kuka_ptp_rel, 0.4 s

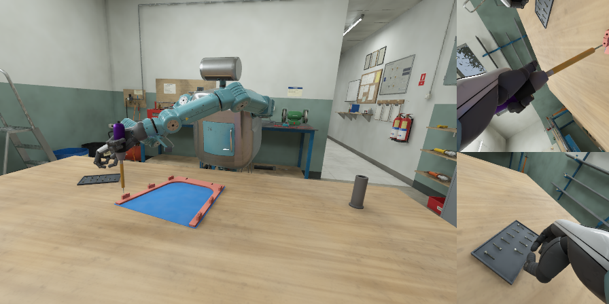R joints 37 36 -16 106 18 -84 65, 601 -331 32, 19 22 -96, 78 -63 1, 0, tips 17 37 106, 19 57 108, 6 43 74. L joints 115 -4 -132 51 150 5 -99, 787 -65 188, 93 -1 -36, 2 100 4, 0, tips 66 -95 79, 21 -31 76, 5 -28 62. Torso joints 192. Base. Camera 1193 523 353, -89 -39 -24, -41 91 4

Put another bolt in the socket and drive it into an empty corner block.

R: GRIP(0.2)
L: PTP_REL {A1 -0.87, A2 -0.22, A3 0.40, A4 -0.78, A5 -0.57, A6 -0.04, A7 -0.10}
L: GRIP(0.5)
